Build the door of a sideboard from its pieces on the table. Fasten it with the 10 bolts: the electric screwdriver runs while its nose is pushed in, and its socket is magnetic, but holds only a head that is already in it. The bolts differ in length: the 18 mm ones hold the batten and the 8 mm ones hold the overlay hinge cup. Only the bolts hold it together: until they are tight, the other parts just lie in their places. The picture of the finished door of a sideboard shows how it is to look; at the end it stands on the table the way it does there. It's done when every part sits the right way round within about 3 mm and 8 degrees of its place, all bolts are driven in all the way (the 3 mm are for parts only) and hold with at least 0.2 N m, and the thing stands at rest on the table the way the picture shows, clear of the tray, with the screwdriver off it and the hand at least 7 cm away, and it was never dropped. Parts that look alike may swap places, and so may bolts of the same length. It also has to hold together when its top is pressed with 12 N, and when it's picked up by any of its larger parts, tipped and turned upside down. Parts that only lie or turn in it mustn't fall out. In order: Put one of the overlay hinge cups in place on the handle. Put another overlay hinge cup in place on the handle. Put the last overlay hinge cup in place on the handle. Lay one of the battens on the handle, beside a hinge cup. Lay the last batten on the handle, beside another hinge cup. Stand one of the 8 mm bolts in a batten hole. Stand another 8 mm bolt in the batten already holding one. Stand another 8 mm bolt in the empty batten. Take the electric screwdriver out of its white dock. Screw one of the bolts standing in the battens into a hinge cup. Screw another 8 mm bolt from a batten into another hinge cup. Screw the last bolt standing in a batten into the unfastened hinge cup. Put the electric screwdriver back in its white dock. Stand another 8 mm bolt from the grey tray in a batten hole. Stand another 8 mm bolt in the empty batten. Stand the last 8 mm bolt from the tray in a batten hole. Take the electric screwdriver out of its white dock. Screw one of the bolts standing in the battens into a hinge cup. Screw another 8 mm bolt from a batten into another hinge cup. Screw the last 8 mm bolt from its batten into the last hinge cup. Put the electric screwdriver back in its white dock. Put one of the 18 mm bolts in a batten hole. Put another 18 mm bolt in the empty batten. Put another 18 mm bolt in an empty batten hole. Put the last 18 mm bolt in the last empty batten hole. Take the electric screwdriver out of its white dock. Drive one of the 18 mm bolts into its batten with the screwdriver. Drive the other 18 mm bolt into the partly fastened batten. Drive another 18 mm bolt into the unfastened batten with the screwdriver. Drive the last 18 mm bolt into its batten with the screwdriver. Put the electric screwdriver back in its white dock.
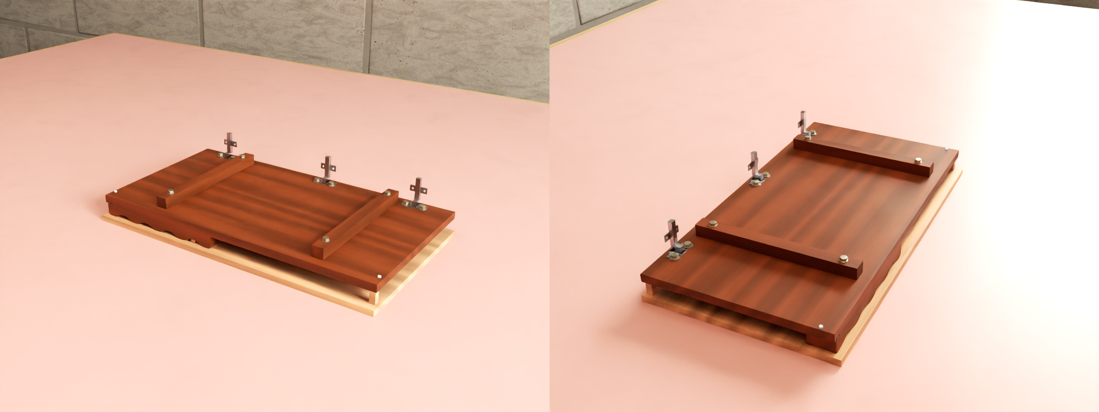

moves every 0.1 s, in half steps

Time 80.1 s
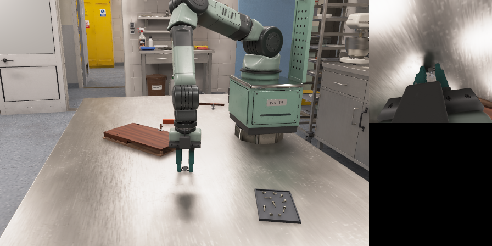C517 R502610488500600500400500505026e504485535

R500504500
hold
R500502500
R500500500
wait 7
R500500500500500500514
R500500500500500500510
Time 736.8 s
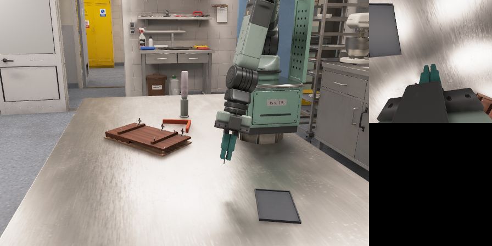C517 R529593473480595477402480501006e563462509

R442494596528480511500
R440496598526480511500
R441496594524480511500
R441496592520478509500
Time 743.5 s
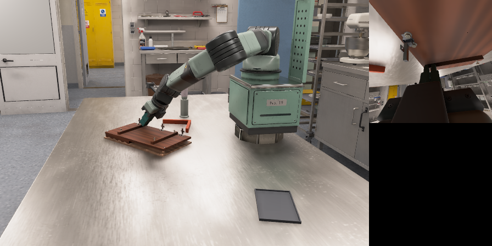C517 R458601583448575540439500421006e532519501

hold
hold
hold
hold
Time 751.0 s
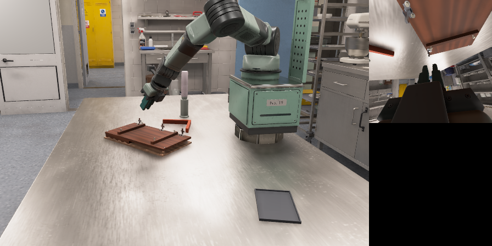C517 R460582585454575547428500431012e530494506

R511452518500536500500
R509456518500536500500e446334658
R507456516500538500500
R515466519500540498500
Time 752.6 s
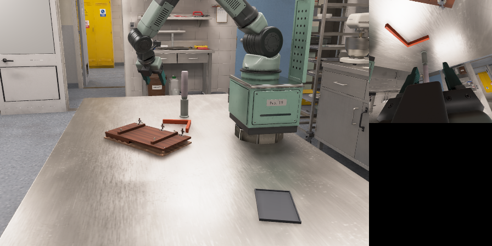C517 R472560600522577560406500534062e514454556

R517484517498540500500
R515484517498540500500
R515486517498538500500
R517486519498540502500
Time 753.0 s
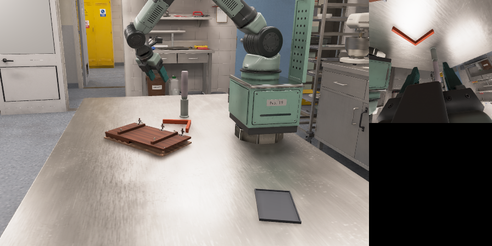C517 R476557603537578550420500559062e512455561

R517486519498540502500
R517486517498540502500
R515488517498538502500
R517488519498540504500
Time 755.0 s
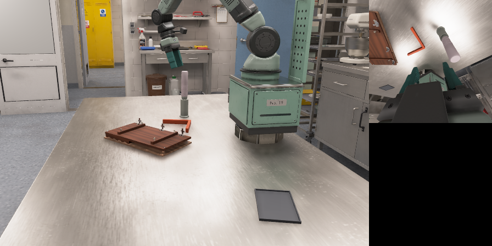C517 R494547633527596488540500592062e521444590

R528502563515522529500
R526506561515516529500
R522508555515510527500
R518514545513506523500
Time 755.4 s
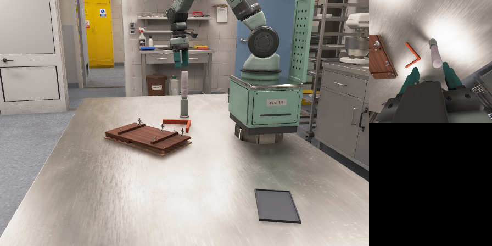C517 R499549645507600497549500587062e529439594

R513516534509502518500
R507512520506500510500
R504504508
hold
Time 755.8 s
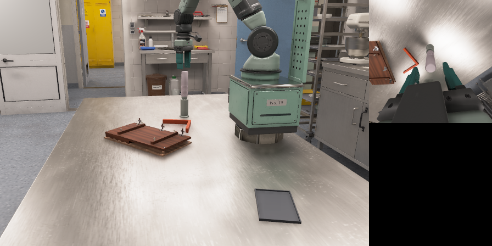C517 R501551649501600500550500587062e532438597

hold
hold
hold
hold
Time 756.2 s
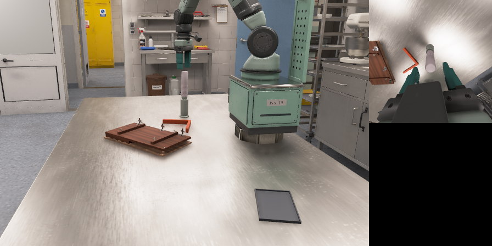C517 R501551649501600500550500587062e532438597

hold
hold
hold
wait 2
R500504500500500502494
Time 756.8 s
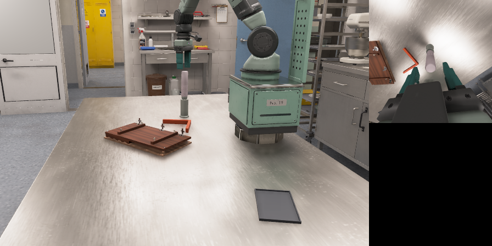C517 R501551649501600500550500587062e532438597

R502510498
R506518496500500500494
R506524494500500500496
R506532496
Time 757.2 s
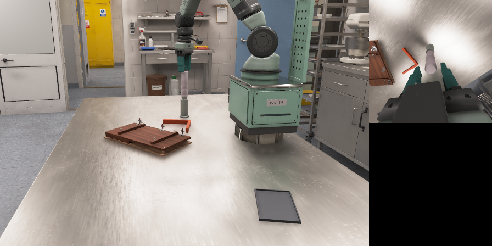C517 R502555648500600500549500587052e531438598

R504542498
R502548500
R500548500
R500544500
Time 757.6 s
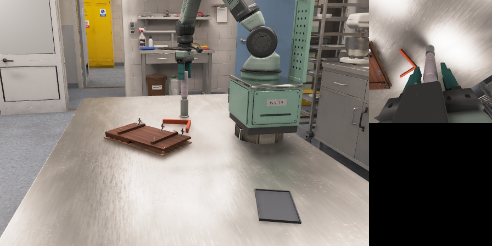C517 R502565648500600500549500587052e527442601

R500538500
R500530500
R500522498
R498514500
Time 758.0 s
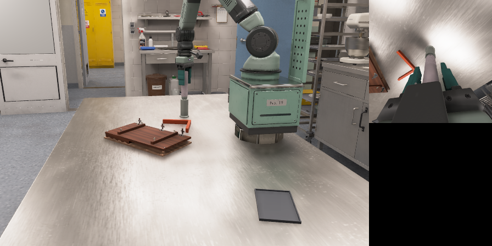C517 R502570648500600500549500587052e523445604

Re492506496
hold
hold
hold
R500500498500500500460
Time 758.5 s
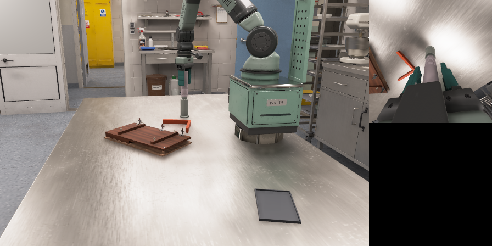C517 R502571648500600500549500587052e522446604

R500500498500500500460
R500500500500500500460
R500500500500500500463
hold
hold
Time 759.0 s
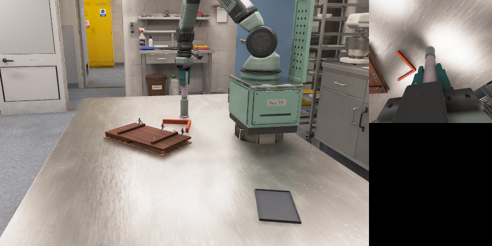C517 R502571648500600500550500587032e522446604

hold
hold
R500500500
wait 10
R500496500
R500482500
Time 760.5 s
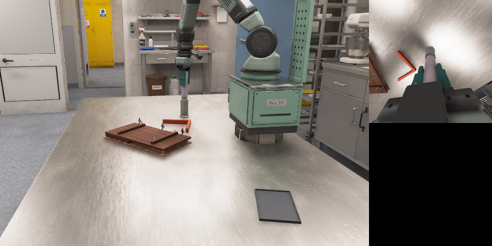C517 R502570648500600500549500587032e522446604

R500462500
R500442502
R500428502
R500420500
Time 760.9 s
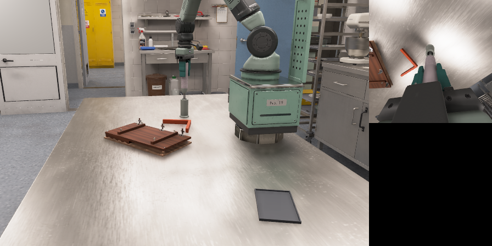C517 R502558648500600500549500587032e528441599

R500416500
R500414502
R494420496500498500500
R473442467500492500500
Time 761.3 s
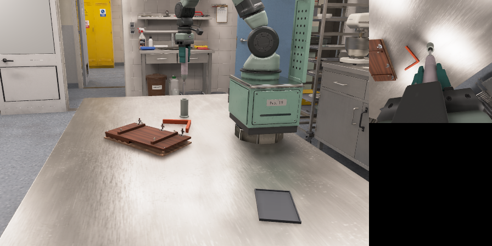C517 R501542647500600500549500587032e537435594

R452466438500488500500
R441484420500484500500
R439492418500484500500
R439498416500484500500
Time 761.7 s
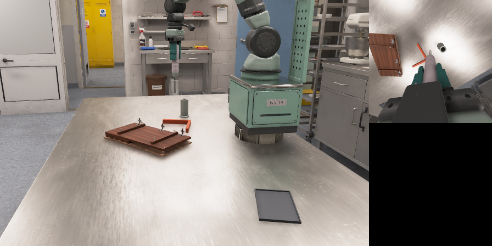C517 R489539631500600500539500592032e539433587

R437502414500484500500
R441504418500484500500
R439506420498484500500
R437508420498484500500
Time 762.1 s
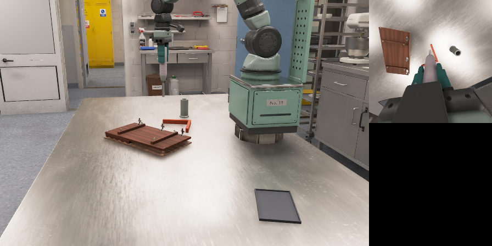C517 R477540614501600500528500596032e535435581

R439512420500484500500
R439514418500484502500
R439518418500484502500e465524463
R441526422500484500500
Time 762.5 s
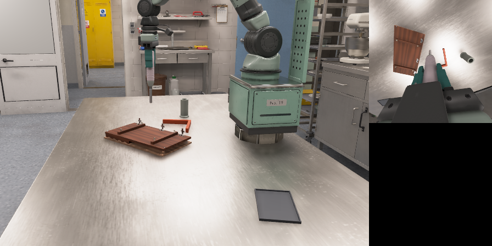C517 R464544597500600500517500599032e528439574

R445534426500484500500
R456538438500488500500
R464544447500490502500
R477544469500494502500
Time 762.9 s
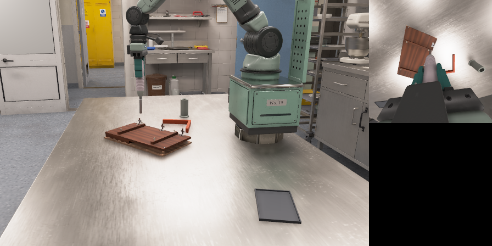C517 R455553585500600500509500600032e520445568

R487540483
R494528496
R498516498
hold
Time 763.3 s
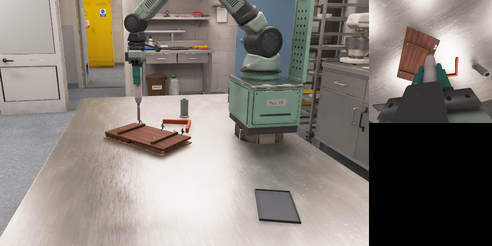C517 R454558584500600500508500600032e516449567

hold
hold
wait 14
R504500500
R510500500
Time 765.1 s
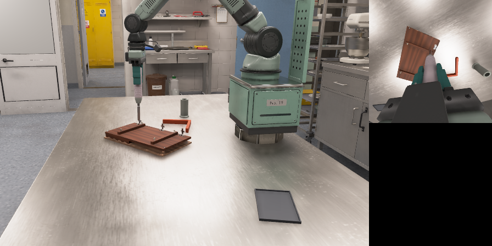C517 R455558584500600500508500600032e516449567

R512502500
R512502498
R510502498
R508502498
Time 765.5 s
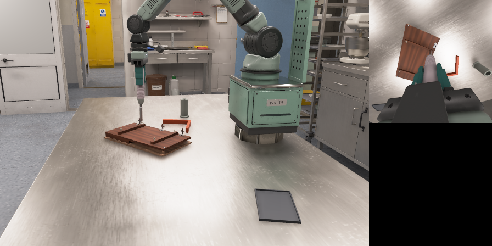C517 R457559584500600500508500600032e518448567

R504504500
hold
R502502502
hold
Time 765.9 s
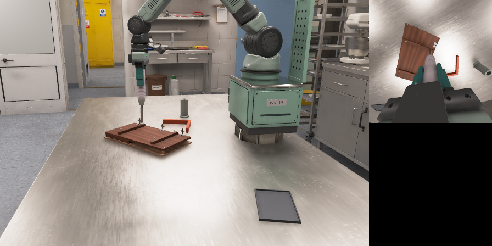C517 R458560584500600500508500600032e517448568

R500502500
hold
R500502500
hold
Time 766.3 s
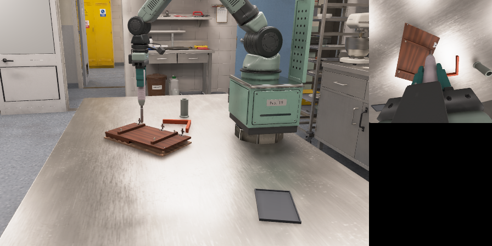C517 R458561584500600500508500600032e517448568

R500498500
hold
hold
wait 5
R500500500
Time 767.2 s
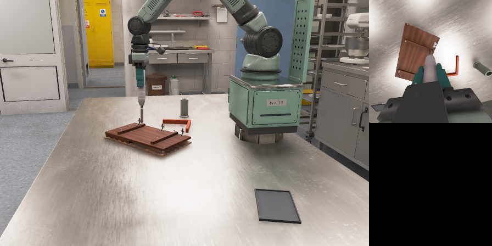C517 R458561584500600500508500600032e517448568

R500500500500516500500
R500502500498554500500
R500502498498584500500
R500500498500596500500
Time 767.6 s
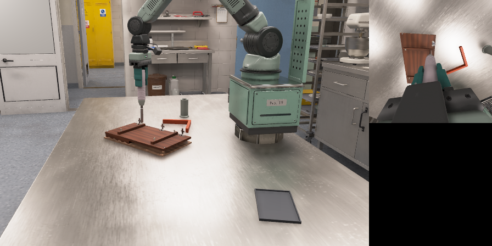C517 R458561584500600499547501588032e517449565

R500500498500598500500
R500500500498598500500
R500500500498598500500
R500500500500550498500
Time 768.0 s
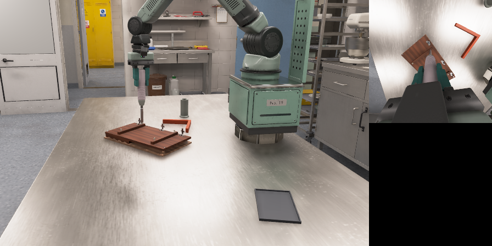C517 R458561584499600499592501539032e517451559

R500500500500474498500
R500500500500420500500
R502500500502404500500
R502500500502400500500
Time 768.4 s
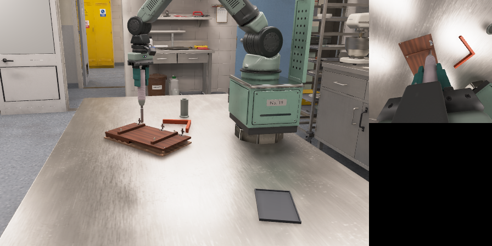C517 R458561584500600500559500580032e517450562

R500500502500402500500
R500500502500406500500
R500500500500432500500
hold
